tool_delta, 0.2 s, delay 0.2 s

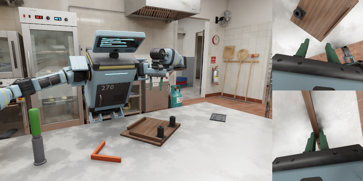R -677 400 657, 0 100 1, -98 0 -19, 12. L 118 185 1033, -5 100 0, -99 -5 11, 49. Base. Camera 421, 0 19 98, 100 1 0

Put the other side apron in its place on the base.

R496489444505500499488 L549520479463506483493 B500500500
